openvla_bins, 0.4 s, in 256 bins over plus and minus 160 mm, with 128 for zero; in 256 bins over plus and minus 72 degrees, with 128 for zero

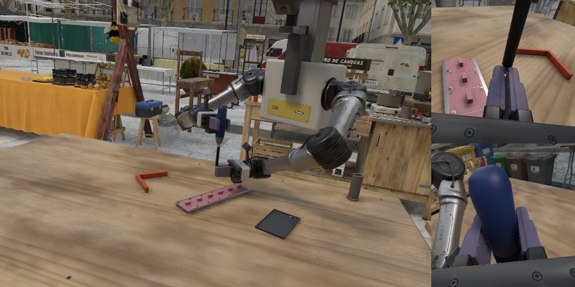R 22 -66 1056, 49 27 -83, -87 6 -50, 31. L 12 101 1115, -94 2 -33, -32 -29 90, 3. Base. Camera 501, 9 -96 -28

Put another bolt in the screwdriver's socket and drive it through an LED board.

128 131 129 128 128 128 0 128 128 128 128 128 128 15 128 128 128
